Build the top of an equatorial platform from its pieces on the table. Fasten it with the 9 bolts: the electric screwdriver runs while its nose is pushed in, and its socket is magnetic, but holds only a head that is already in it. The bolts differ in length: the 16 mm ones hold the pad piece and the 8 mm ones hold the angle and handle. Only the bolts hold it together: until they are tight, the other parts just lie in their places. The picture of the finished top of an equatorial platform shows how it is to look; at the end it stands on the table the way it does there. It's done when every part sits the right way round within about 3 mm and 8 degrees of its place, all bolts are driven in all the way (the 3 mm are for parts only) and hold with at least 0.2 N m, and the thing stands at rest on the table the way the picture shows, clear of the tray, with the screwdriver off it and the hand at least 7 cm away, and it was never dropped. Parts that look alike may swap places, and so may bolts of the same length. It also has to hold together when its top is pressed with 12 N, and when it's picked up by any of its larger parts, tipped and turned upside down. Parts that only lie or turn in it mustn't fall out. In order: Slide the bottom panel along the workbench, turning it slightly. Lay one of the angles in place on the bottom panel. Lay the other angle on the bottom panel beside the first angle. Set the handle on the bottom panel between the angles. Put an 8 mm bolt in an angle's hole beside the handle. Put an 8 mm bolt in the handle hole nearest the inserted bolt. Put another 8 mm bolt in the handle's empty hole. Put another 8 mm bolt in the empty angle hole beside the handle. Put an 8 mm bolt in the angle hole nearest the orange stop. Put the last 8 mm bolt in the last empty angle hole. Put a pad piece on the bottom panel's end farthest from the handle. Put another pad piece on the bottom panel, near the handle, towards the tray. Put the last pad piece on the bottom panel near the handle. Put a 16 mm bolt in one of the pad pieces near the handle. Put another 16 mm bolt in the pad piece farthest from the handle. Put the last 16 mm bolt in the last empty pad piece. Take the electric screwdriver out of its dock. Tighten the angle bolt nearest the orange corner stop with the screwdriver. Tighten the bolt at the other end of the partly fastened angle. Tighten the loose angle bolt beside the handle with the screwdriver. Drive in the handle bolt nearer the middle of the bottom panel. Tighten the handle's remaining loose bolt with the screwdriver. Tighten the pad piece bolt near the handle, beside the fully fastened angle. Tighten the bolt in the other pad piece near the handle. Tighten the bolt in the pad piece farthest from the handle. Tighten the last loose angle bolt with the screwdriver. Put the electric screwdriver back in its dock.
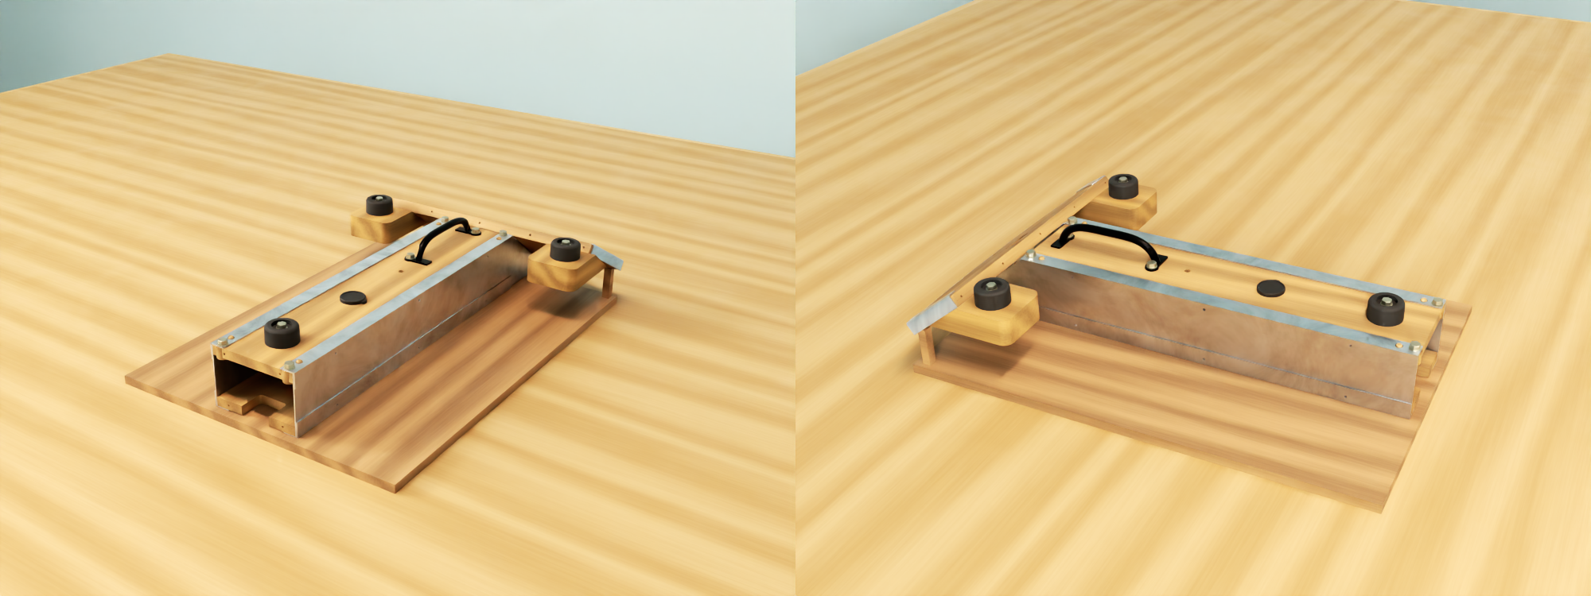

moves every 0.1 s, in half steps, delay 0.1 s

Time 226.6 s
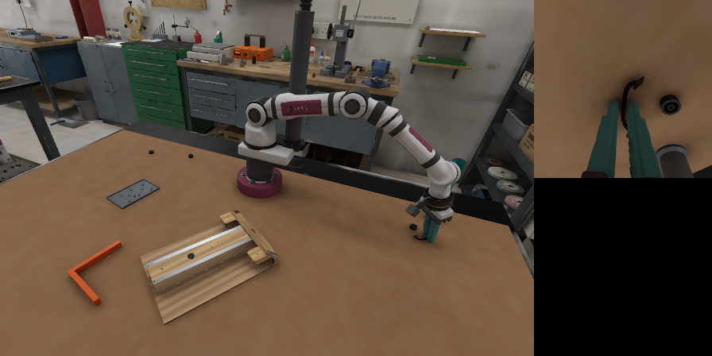C533 R630650401522597506475500597010

R493500497500508500503
R483500495500514500497
R473500493500520500500
R460500492500528500497
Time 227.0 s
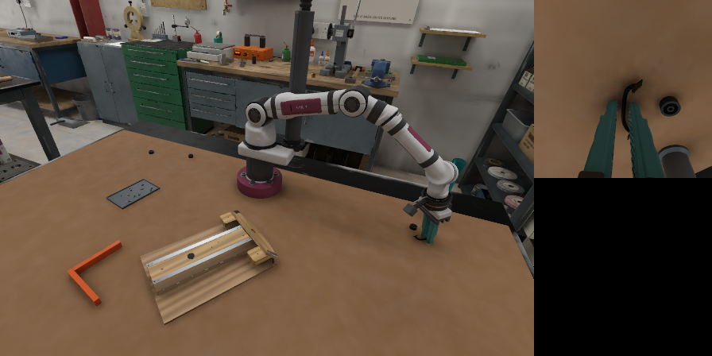C533 R629650401522597505480500598013

R451498492500534500500
R445498492499538502500
R445498492499538502500
R446500490501538503500
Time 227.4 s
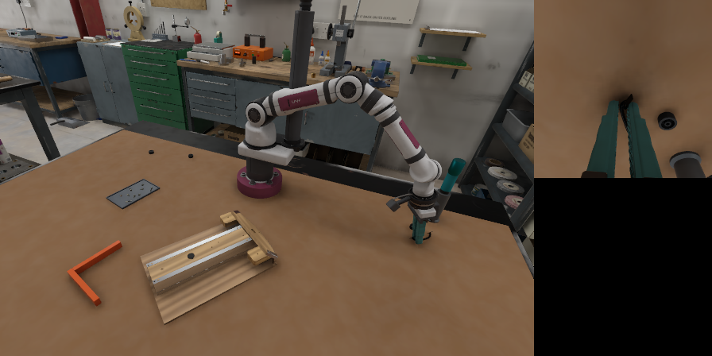C533 R620650399523597499503500600010

R446500490502538501503
R447500493502540501497
R448498494499538502497
R456500492499532502500
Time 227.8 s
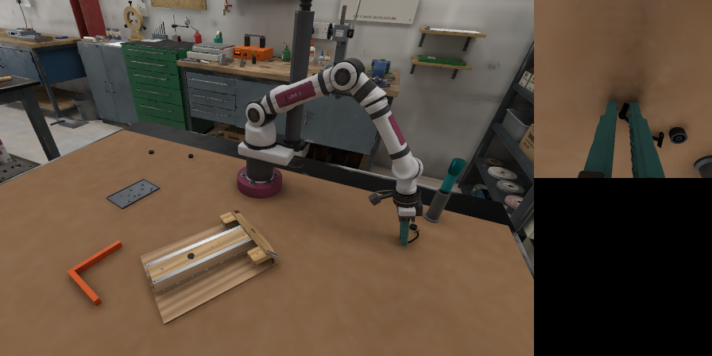C533 R610650397523597494527500596013

R464500492501526503504
R476500494501518503500
R486500498499512502503
R494502500500506500500
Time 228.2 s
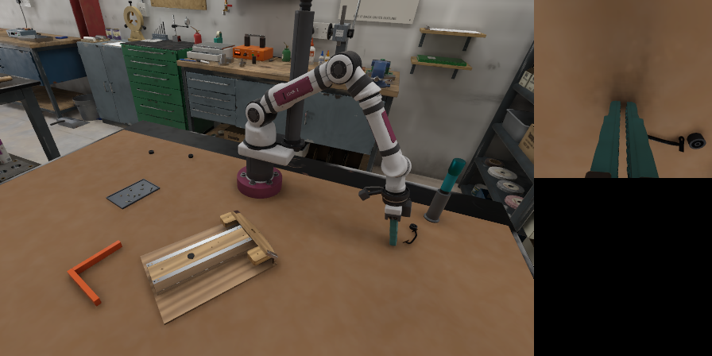C533 R602649395520597489548500588006

hold
R500500500
hold
hold
hold
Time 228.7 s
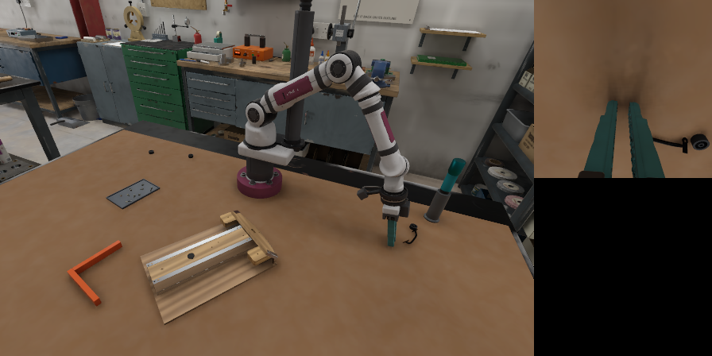C533 R601650395520597489551500586013

hold
R500498500
R500488500
R497480501
R499482502
hold
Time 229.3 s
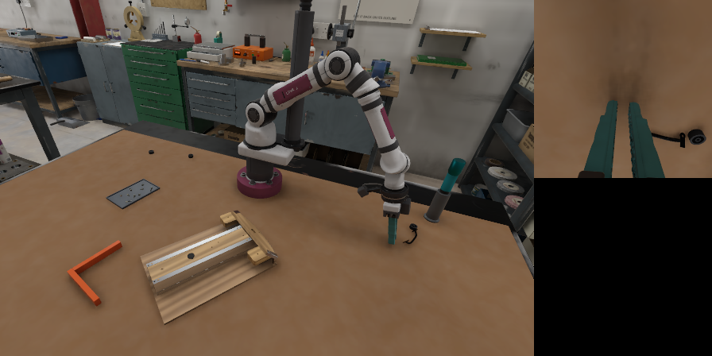C533 R601647395520597488551500586013

hold
hold
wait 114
R500492500
R500480500501502503500
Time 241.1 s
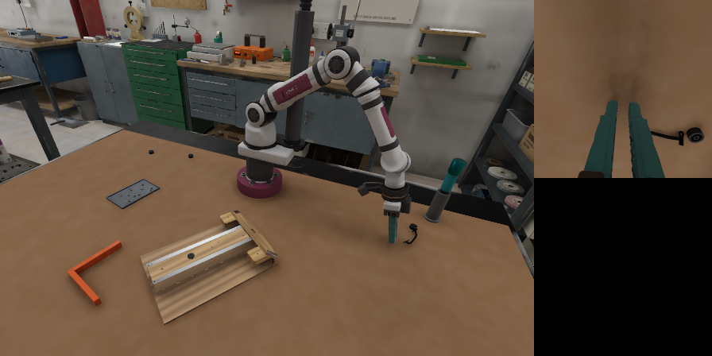C533 R601646395520597489551500586013

R499462502503504503500
R506452507506508507500
R534456517511514511500
R563470526513518516500
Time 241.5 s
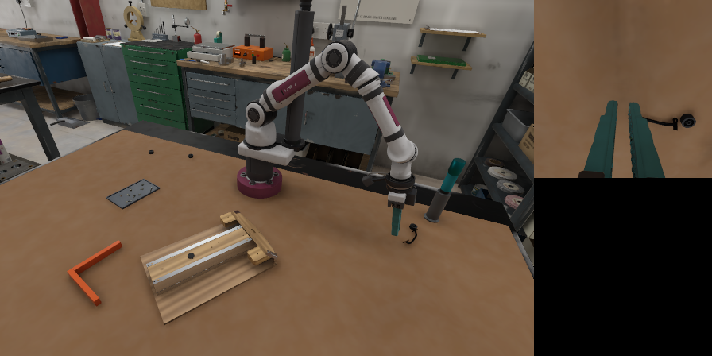C533 R601640396517598490553499585013

R580488531513520516500
R584500533513520516500
R577506532514518514500
R565512527511514511500
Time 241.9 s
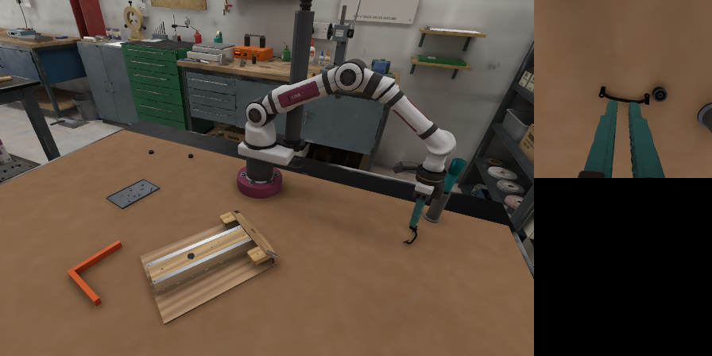C533 R618636402502600498566500575013

R541528517508510506500
R518540508506506502500
R506536500
R503524499
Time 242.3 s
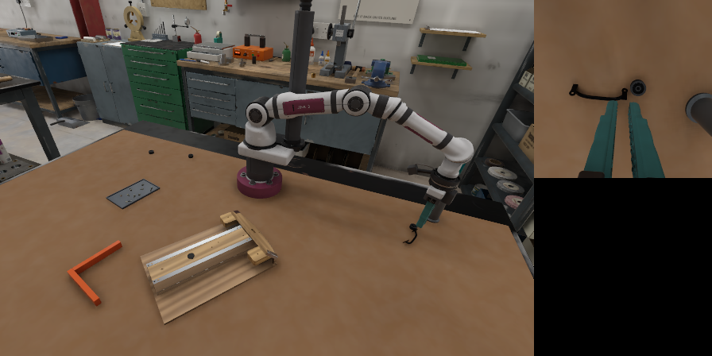C533 R625642405497600503571500571013

R501512498
hold
hold
hold
hold
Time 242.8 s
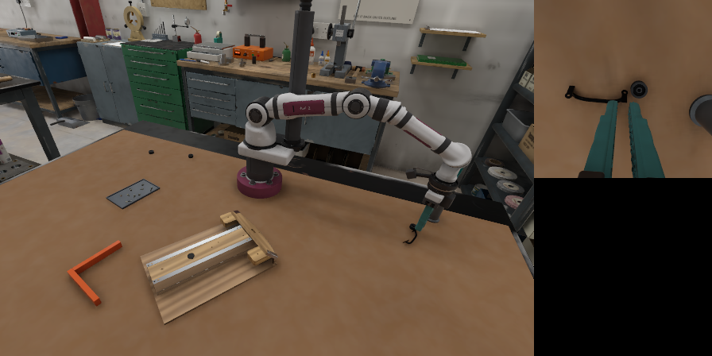C533 R625644405498600503571499571013

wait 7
R500502500
R500506500
R500510500
R499510502
R499510502
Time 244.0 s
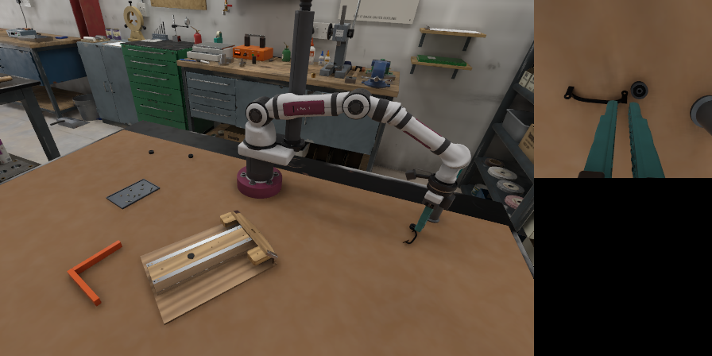C533 R625645405498600503570499571013

R500508500
R500506500
hold
hold
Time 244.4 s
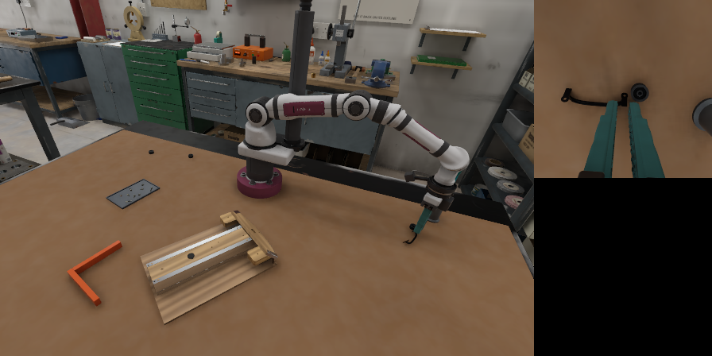C533 R625647405498600503570499571013

hold
R501500498499502502497
hold
R500500500500500500500
R500500500501500498497
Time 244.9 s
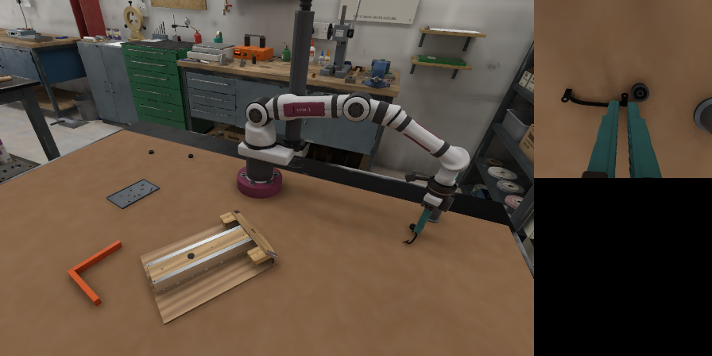C533 R625647405497600503571500570009

hold
R500500500500500500500
hold
hold
hold
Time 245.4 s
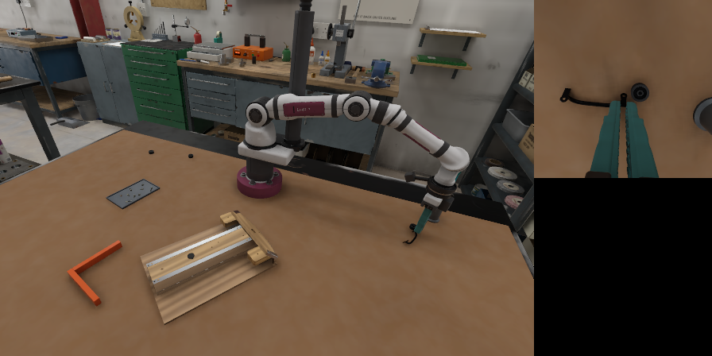C533 R625647405497600503571500571006

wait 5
R500500500500502500500
R500500500500504500500
R498500499500510500500
R498498499500516500500
R496498498500524500500
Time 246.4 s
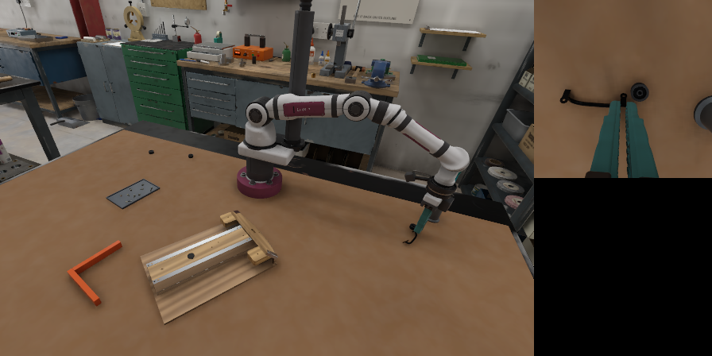C533 R625647405497600503573500568006

R496500498500530500500
R494500498500536500500
R493500495500538500500
R493500495500538500500
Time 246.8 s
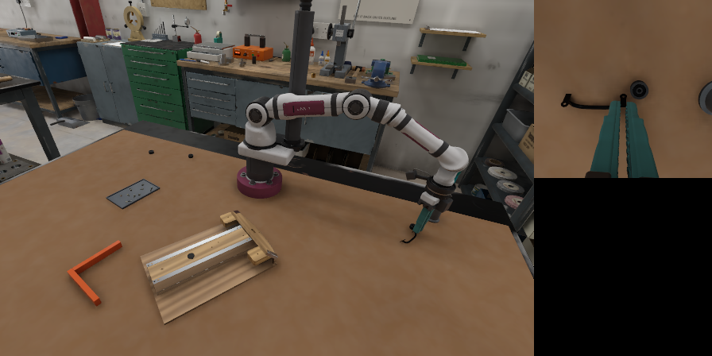C533 R624647404498600504586500551006

R493500497500538500506
R491500496500538500500
R491500496500538500500
R491500496500538500500
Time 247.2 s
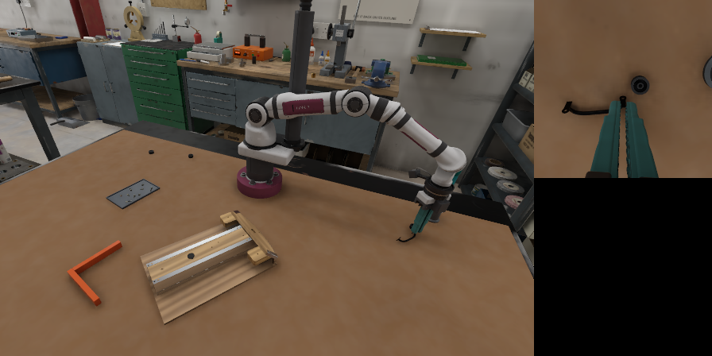C533 R623647403499600504596500529006

R489500495500538500500
R487500495500538500500
R487502495500538500500
R487502495500538500500
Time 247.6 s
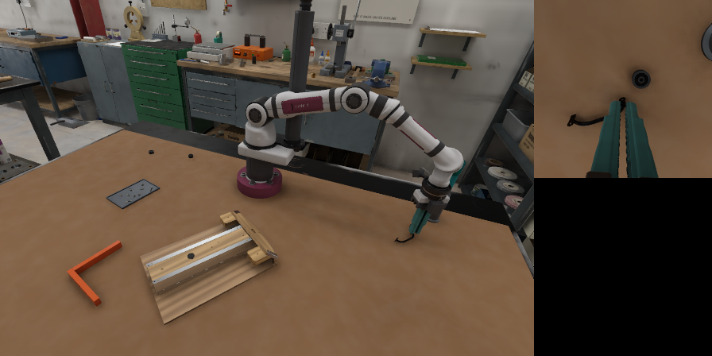C533 R620646402500600504600500499005

R486500496500536500500
R486500496500536500500
R486502496502536501497
R487502495502534501500
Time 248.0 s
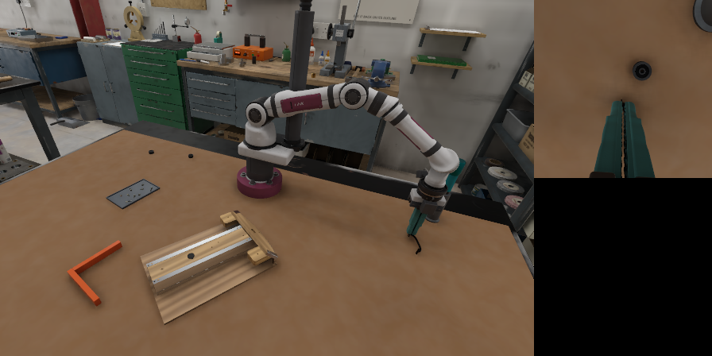C533 R617647400502600503596499472002

R489500495500528500500
R491500496500520500506
R494500498500514500490
R497500501500508500513
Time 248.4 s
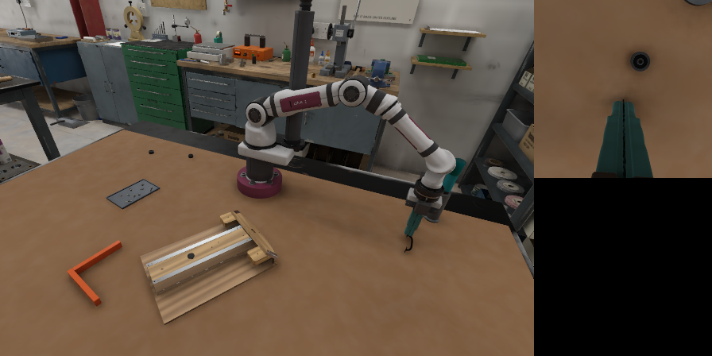C533 R615647399502600504589500454000

hold
R500500500
hold
hold
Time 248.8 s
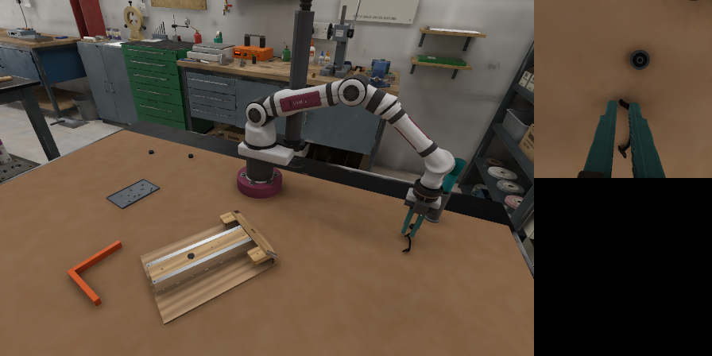C533 R614647399502600504586500450013

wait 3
R500494500
R500484500
R500482500
R500490500
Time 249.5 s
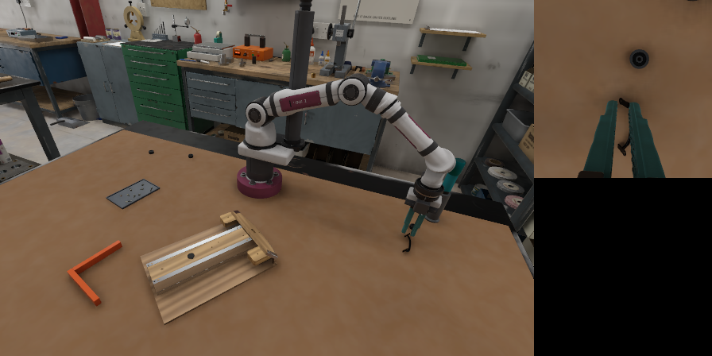C533 R614646399502600503586500450013

hold
hold
R500500500
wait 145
R500500500501498503500
R500500500501498507500
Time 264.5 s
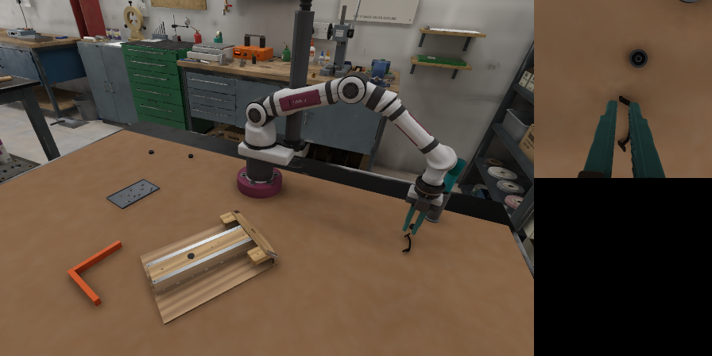C533 R614644399502600504586500450013

R501502503505496513500
R504504502506494518500
R503506499505494515500
R502508501504496510500
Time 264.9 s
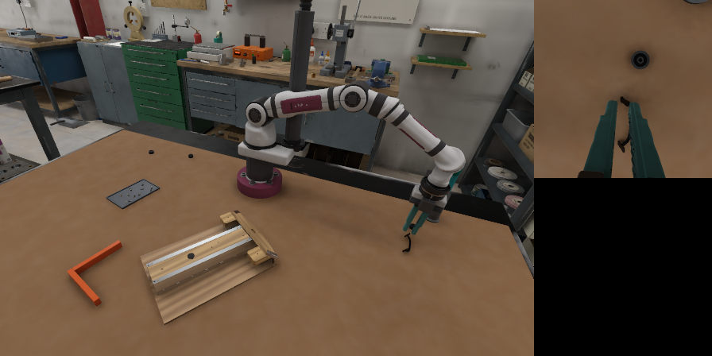C533 R615644399494600506588508453013

R502510501
R504510502
R502508501
R499508502
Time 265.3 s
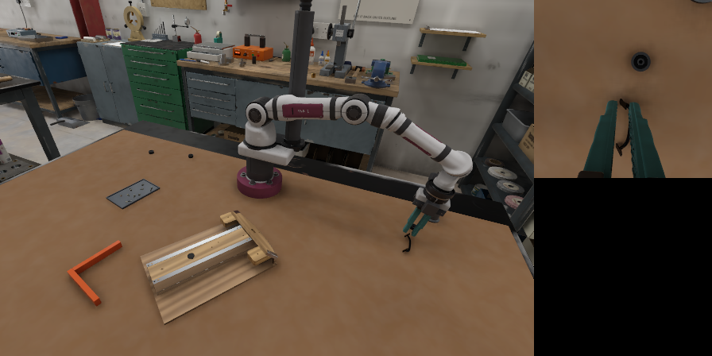C533 R615646399489599508588514454013

hold
hold
hold
R500500500499500502496
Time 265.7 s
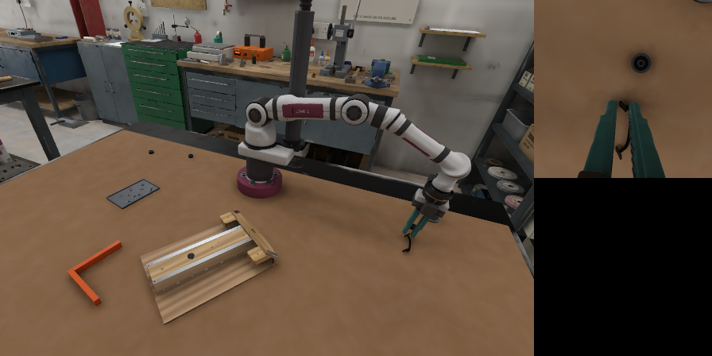C533 R615647400489599508588513454013

hold
hold
R501500498500500500497
hold
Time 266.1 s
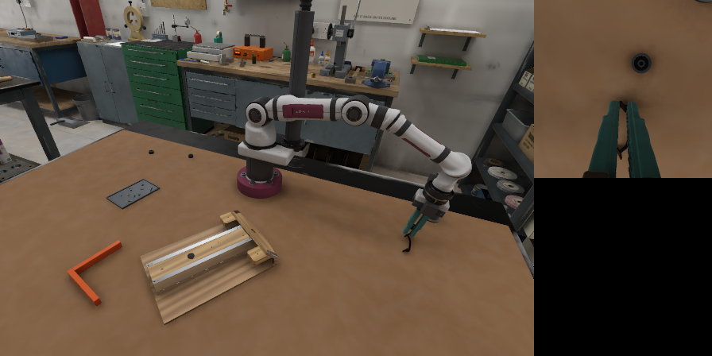C533 R615647400488599508588514454008

R500500500500500500497
hold
hold
hold
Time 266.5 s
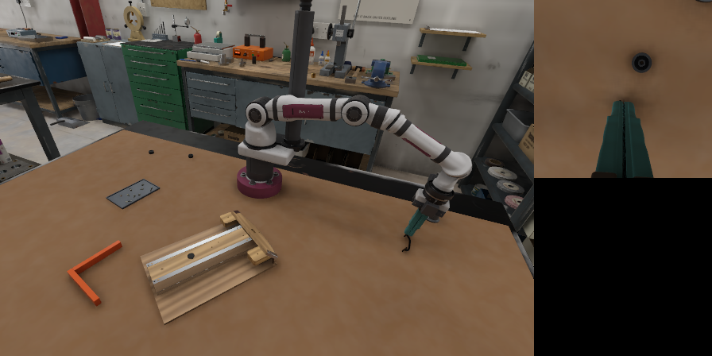C533 R615647400488599508588514454000

hold
hold
hold
hold
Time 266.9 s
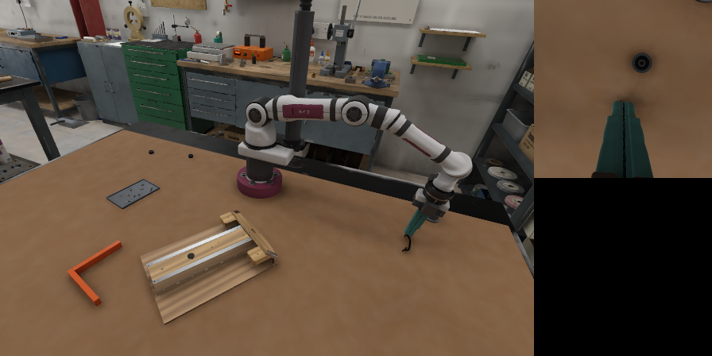C533 R615647400488599508588514454000

hold
hold
hold
hold
hold
